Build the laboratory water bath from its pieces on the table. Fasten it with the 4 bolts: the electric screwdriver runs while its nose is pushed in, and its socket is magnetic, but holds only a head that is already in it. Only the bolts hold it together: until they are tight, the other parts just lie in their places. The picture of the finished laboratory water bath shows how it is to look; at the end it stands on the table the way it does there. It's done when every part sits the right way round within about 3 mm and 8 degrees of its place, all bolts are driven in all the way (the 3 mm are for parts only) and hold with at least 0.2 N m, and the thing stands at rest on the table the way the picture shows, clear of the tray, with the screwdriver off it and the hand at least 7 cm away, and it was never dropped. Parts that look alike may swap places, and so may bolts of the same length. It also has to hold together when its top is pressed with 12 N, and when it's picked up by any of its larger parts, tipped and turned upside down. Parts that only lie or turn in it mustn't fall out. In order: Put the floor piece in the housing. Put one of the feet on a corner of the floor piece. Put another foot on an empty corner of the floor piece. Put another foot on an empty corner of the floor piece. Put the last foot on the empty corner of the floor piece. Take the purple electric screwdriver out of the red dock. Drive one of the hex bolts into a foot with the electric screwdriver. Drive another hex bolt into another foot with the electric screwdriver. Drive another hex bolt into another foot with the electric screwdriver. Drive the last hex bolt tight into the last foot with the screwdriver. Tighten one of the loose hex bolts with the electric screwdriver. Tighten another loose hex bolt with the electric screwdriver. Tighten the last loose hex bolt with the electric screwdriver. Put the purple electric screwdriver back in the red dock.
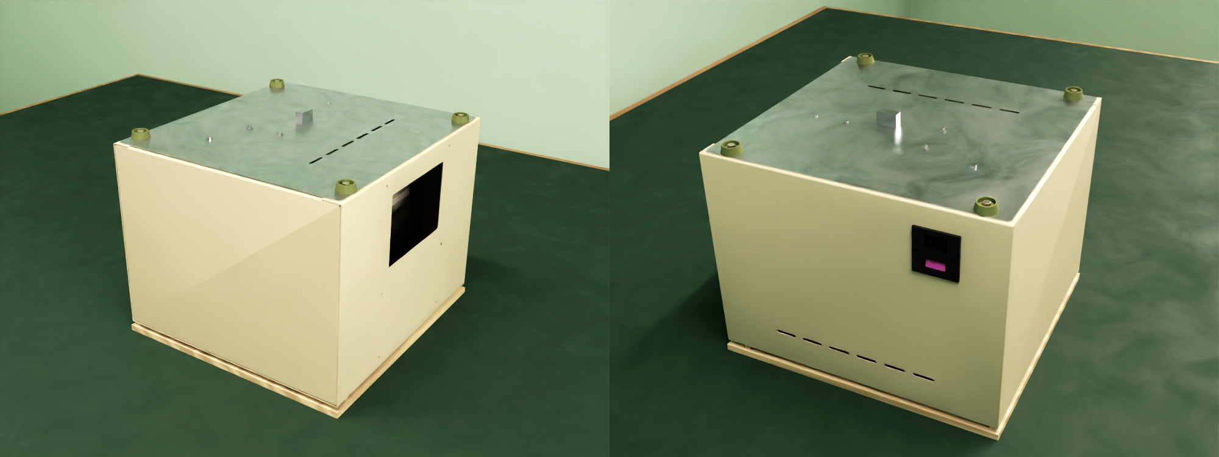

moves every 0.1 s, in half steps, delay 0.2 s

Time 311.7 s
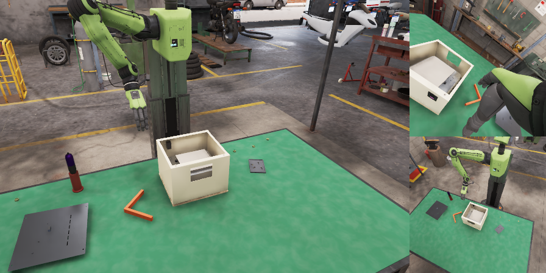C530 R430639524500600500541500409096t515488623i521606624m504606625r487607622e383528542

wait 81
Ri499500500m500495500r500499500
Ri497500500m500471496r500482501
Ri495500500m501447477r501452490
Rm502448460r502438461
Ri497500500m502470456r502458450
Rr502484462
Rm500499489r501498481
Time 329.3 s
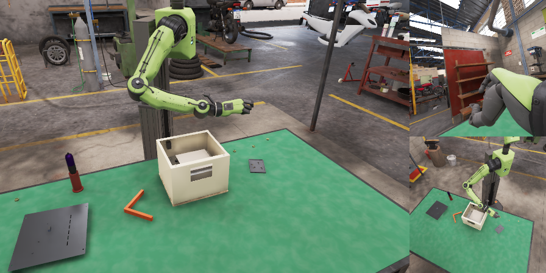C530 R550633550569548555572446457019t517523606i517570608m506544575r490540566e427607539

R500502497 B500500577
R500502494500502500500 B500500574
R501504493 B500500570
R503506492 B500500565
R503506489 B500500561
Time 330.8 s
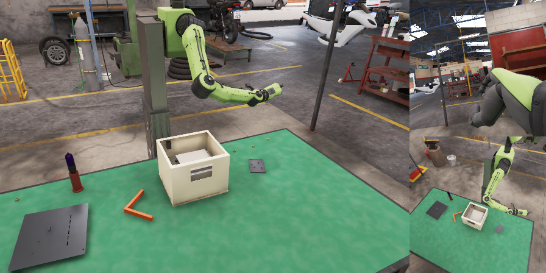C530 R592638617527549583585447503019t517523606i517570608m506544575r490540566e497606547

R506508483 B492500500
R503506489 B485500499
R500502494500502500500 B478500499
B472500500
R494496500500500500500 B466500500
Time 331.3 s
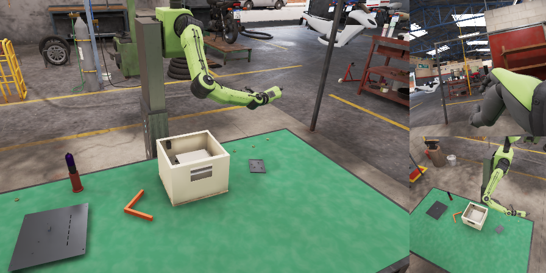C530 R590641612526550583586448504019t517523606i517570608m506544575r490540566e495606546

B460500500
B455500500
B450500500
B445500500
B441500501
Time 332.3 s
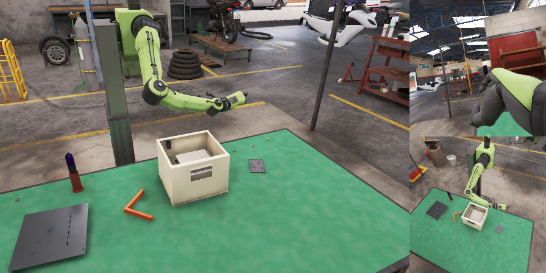C530 R535640589527550583586448503019t517523606i517570608m506544575r490540566e440606523

B428500500
B427500500
B428500500
B429500500
B430500501
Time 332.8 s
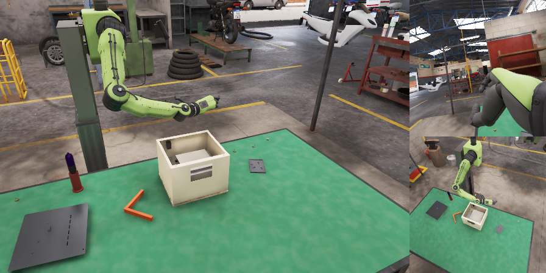C530 R498640574527550583586448503019t517523606i517570608m506544575r490540566e403606508

B433500501
B436500500
B438500500
B443500500
B447500500
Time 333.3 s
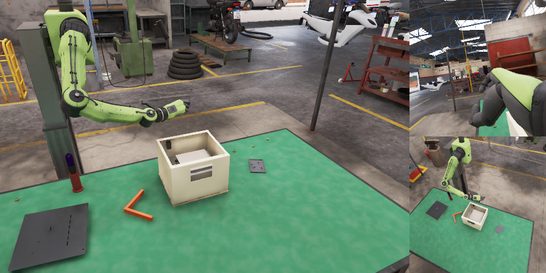C530 R465640561527550583586448504019t517523606i517570608m506544575r490540566e370606494

B452500500
B457500501
B462500501
B468500500
B474500500
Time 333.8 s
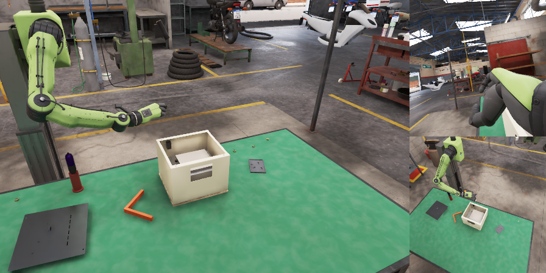C530 R443640552526550583585448504019t517523606i517570608m506544575r490540566e350606486

B480500500
B487500500
B494500500
R504502499 B498500494
R507508490 B500500480
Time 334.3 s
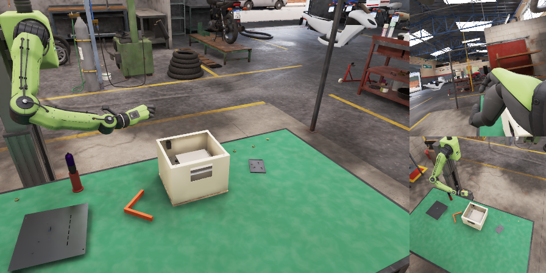C530 R432640547526549583585448504019t517523606i517570608m506544575r490540566e337606481

R507514470500502503500 B500500464
R506518458 B500500459
R502512467 B500500467
R501498501 B500500484
R501486535
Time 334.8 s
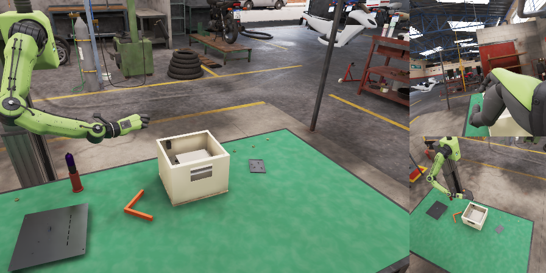C530 R428643524536550579586449493019t517523606i517570608m506544575r490540566e327605476

R498482547499498499500
R495488532500498497500
R496494513
hold
hold
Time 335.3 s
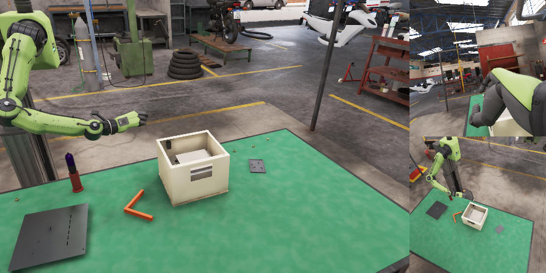C530 R428640531536549579585448494019t517523606i517570608m506544575r490540566e325606476

hold
hold
hold
hold
hold
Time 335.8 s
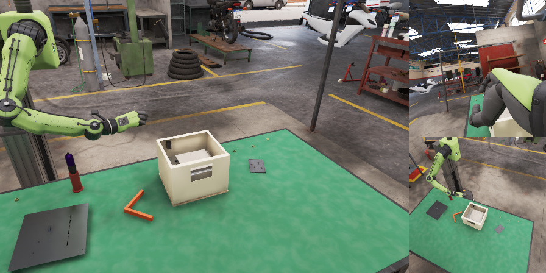C530 R428640531536549579585448494019t517523606i517570608m506544575r490540566e325606476

hold
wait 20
R499502499
R492520486493500501500
R482540467486500503500
R472556452483500503500
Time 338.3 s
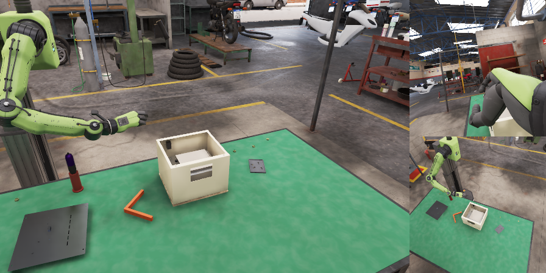C530 R428640531536549579585448494019t517523606i517570608m506544575r490540566e325606476

R467564443482500504500
R462564442479500507500
R461562440477500505500
R458560437477500505500
R455560437477500505500
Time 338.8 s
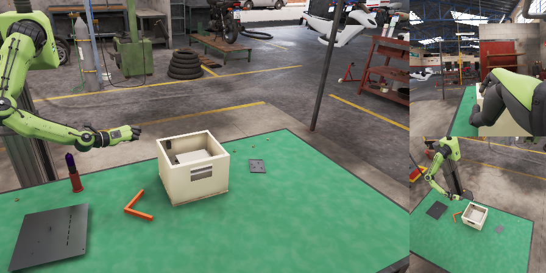C530 R419657516533564569587452503019t517523606i517570608m506544575r490540566e321603473

R454556436477500505500
R455554435479502507500
R454552433477502505500
R451548433477500505500
R451544433476500507500
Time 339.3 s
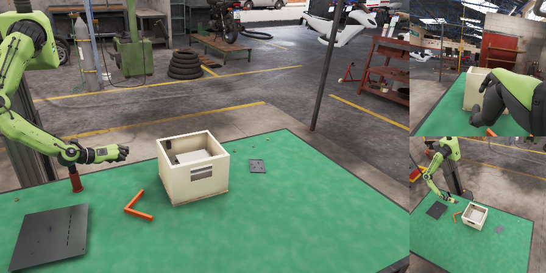C530 R408672500531578555590457511019t517523606i517570608m506544575r490540566e318601472

R450542432476502507500
R448540430476502507500
R445538430476500507500
R445534430474500508500
R447530429474500508500
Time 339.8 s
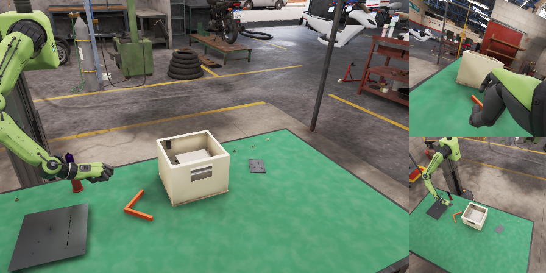C530 R394685480526589537592465519019t517523606i517570608m506544575r490540566e314599471

R445528427473500510500
R444526429473500510500
R443522427473498510500
R440520427473498510500
R438518429473500510500
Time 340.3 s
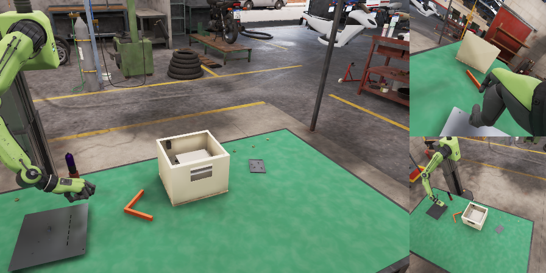C530 R377694458518598511594480526019t517523606i517570608m506544575r490540566e310596470

R440516430473500510500
R447510437476500510500
R454508447479500510500
R465506462484500507500
R473504473489500506500
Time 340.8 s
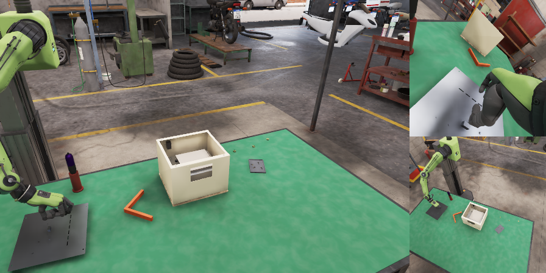C530 R360699438509599488595495530019t517523606i517570608m506544575r490540566e308596470

R486500486
hold
R500500500
hold
hold
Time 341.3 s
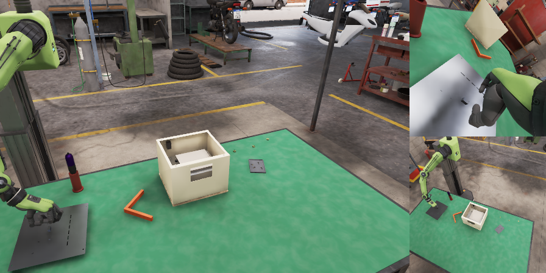C530 R356699433506598481595500530019t517523606i517570608m506544575r490540566e307596470

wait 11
R500510503493494499500
R499524507484488496500
R497532508482488496500
R496536507483494497500
R497532506489502497500
R500528503494508497500
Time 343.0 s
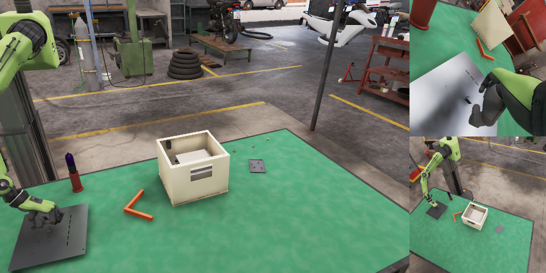C530 R355704434509596473593501536019t517523606i517570608m506544575r490540566e306600472

R500520500499510499500
R499516501499508499500
R499510501500506500500
hold
Ri500501502
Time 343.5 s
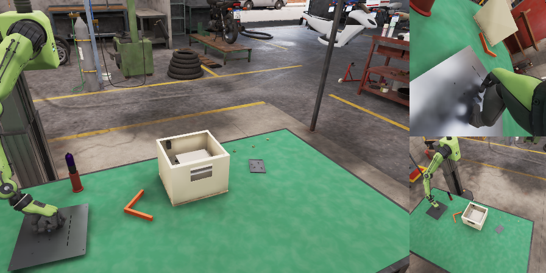C530 R355710434510594467595501531018t516523606i517570606m506544575r490540566e306607477

R497508500500500500500t501500501
Rt502500502
Rt502499502i500501503
Ri499501504
Ri499502504
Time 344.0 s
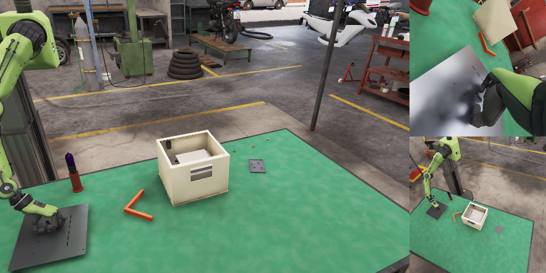C530 R355710434510594467595501531018t516524606i517570606m506544575r490540566e306607477

hold
R497510500
hold
Rt503499502
Ri499503504
hold
Ri499504504
